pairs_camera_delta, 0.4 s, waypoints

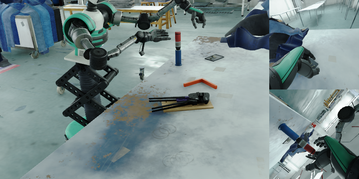R 212 -330 1833, 100 -1 2, -2 -27 96, 85, tips 15 -3 124, 21 97 125, 4 97 125, -12 98 122, -28 98 106. L 424 -415 1875, 10 99 -1, -99 10 1, 19, tips 15 -23 124, 15 -71 126, 6 -43 74, -10 -40 66, -22 -39 60. Base. Camera 720, -9 -90 -43

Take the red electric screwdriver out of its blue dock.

R: position x=+0 y=+1 z=-1 rotation rx=+0.1 ry=+0.0 rz=+0.0 grip=-1 thumb thumb_x=+0 thumb_y=+0 thumb_z=+0 index index_x=+0 index_y=+0 index_z=+0 middle middle_x=+0 middle_y=+0 middle_z=+0 ring ring_x=+0 ring_y=+0 ring_z=+0 little little_x=+0 little_y=+1 little_z=+0 | L: position x=+0 y=+1 z=-1 rotation rx=+0.1 ry=+0.0 rz=+0.0 thumb thumb_x=+0 thumb_y=+0 thumb_z=+0 index index_x=+0 index_y=+1 index_z=-1 middle middle_x=+0 middle_y=+0 middle_z=+0 ring ring_x=+0 ring_y=+0 ring_z=-1 little little_x=+0 little_y=+0 little_z=+0 | base forward=-5 left=+41 turn_left=+0.0
